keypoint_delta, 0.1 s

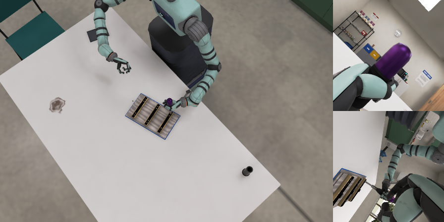R -341 1732 891, 19 32 -93, 98 0 20, 2, tips 15 28 91, 15 51 92, 5 36 62. L -103 1719 692, -92 -11 37, 37 7 93, 0, tips 30 -53 87, 16 -28 65, 5 -26 63. Base. Camera 1909, -4 94 34, 100 5 0

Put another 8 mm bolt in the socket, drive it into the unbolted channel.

R500500500504500501495500499t500501500i500500500m500500500 L500499500500502500500502500t498490493i501492476m500486484 B500500500
